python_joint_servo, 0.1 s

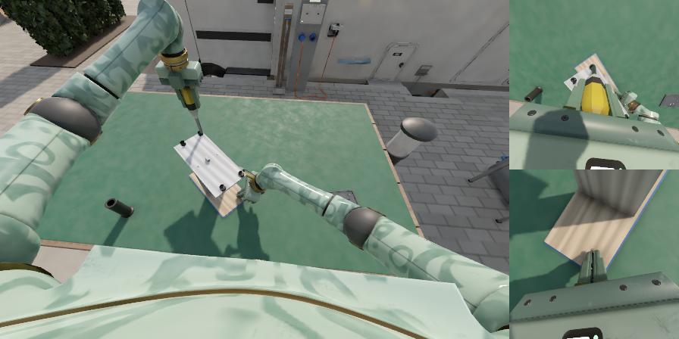R joints 39 4 -68 62 77 -58 -33, 407 96 21, 0 57 -82, 100 1 0, 2. L joints 76 29 -53 68 117 -138 83, 575 259 331, 1 0 -100, 1 -100 0, 33. Torso joints 413. Base. Head 5 57. Camera 112 7 677, 55 5 -84, 9 -100 0
right.servo_j([0.681, 0.069, -1.191, 1.087, 1.337, -1.016, -0.577])
right.gripper.move(0.002)
left.servo_j([1.322, 0.506, -0.928, 1.186, 2.034, -2.417, 1.447])
left.gripper.move(0.033)
torso.move(0.413)
base.move(0.000, 0.000, 0.000)
head.move(0.094, 0.991)

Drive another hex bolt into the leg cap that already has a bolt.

right.servo_j([0.681, 0.066, -1.191, 1.082, 1.337, -1.016, -0.579])
right.gripper.move(0.000)
left.servo_j([1.315, 0.505, -0.924, 1.186, 2.020, -2.409, 1.440])
left.gripper.move(0.000)
